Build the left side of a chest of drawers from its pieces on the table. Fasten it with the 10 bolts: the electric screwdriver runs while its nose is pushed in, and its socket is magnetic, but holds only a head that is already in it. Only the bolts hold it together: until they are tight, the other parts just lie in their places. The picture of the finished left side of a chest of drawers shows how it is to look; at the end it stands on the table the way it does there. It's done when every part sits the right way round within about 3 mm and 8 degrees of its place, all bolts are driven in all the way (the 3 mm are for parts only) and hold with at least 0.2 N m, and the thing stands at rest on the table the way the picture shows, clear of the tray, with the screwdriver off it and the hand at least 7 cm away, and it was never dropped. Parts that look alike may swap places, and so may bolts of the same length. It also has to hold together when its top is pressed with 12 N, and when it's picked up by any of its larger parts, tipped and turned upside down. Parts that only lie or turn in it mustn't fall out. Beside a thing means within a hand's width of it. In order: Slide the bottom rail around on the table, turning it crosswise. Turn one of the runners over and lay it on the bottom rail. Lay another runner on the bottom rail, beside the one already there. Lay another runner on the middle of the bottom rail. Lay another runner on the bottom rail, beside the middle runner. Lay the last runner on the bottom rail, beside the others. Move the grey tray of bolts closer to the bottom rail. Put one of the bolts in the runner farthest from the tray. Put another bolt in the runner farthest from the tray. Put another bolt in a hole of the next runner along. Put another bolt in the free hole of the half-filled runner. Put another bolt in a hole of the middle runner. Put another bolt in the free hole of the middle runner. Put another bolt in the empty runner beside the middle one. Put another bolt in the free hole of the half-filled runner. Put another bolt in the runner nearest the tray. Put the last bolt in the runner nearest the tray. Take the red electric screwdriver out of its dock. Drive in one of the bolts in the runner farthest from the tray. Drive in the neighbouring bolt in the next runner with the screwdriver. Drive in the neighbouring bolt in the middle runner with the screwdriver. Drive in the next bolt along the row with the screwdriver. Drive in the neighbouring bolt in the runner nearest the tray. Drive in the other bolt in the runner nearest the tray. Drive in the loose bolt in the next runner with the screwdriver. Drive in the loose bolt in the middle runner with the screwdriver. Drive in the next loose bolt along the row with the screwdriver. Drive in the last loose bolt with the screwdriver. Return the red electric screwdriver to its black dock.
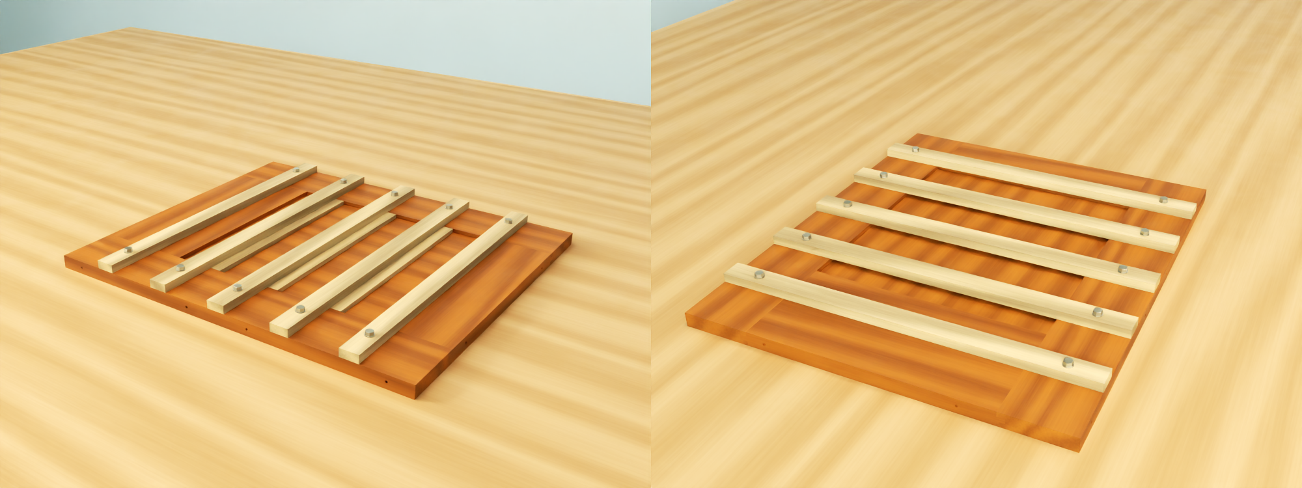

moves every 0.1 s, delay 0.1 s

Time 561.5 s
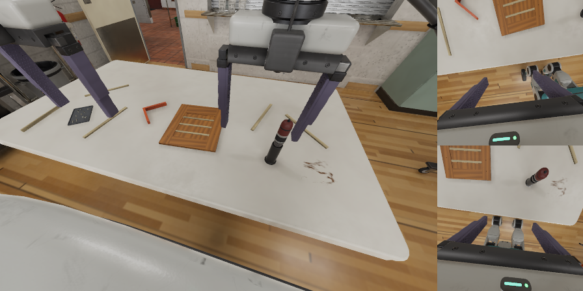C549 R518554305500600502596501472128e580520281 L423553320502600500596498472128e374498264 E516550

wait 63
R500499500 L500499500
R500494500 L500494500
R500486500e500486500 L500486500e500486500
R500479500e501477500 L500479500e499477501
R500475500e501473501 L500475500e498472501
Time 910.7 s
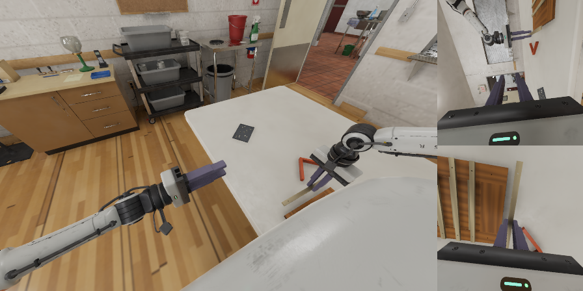C545 R590636324499600499456501590014e628530271 L501597319588502547498600499030e389576239 E472546

L500500501 B469500501
R500500501 B478500501
B488500500
R501500500
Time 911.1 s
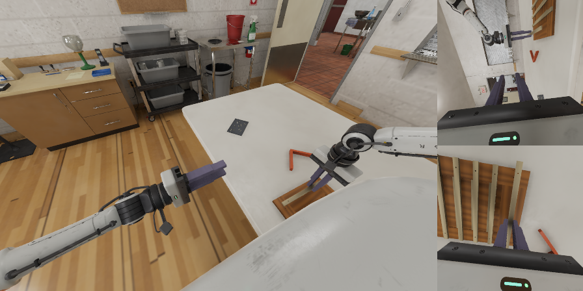C545 R590635324499600499456501590014e628530271 L501597319588502547498600499030e389576239 E472546

R500501500 L500501501
hold
hold
hold
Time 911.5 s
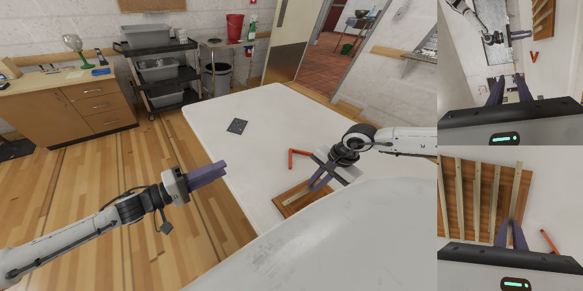C545 R590636324499600499456501590014e628530271 L501597319588502547498600499030e389576239 E472546

hold
hold
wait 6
R500502500
R500506500
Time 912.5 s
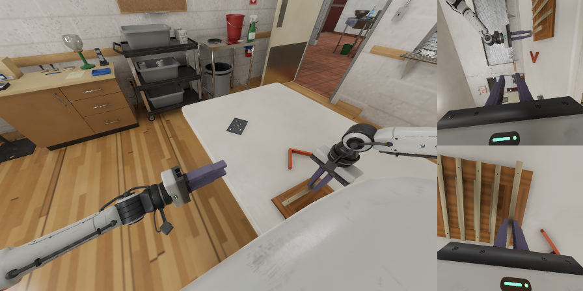C545 R590636324499600499456501590014e628530271 L501597319588502547498600499030e389576239 E472546

R500512499
R501519499
R501520499
R500515499
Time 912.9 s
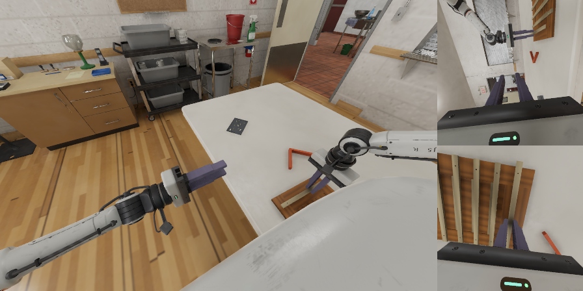C545 R590641324499600499456501590014e627531274 L501597319588502547498600499030e389576239 E472546

R501508500
hold
R500501500
hold
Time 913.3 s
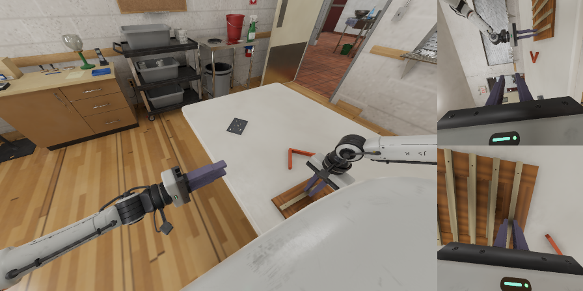C545 R590645324499600499456501590014e627532276 L501597319588502547498600499030e389576239 E472546

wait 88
R500501500
R500502500
R499503500
R500503500
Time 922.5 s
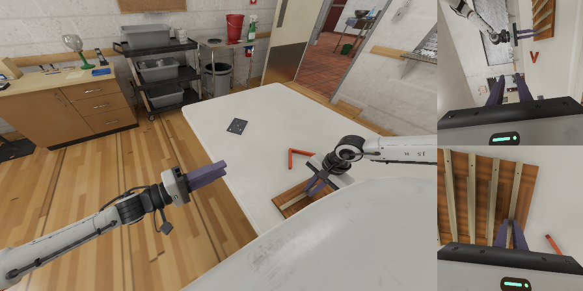C545 R590646324499600499456501590014e627533277 L501597319588502547498600499030e389576239 E472546

R500503500
R500503500
R500503500
R500503500
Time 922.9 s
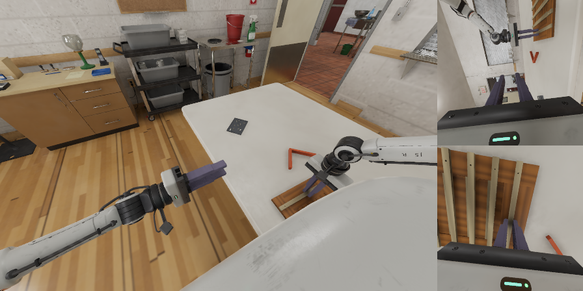C545 R590647324499600499456501590014e627533278 L501597319588502547498600499030e389576239 E472546

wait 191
R500503500500500500514
R500503500500500500513
hold
hold
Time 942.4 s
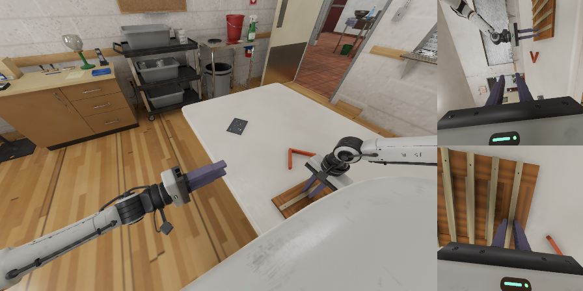C545 R590648324499600499456501590028e626533278 L501597319588502547498600499030e389576239 E472546

hold
R500496500
R499491501500500500540
R497485504500499500540
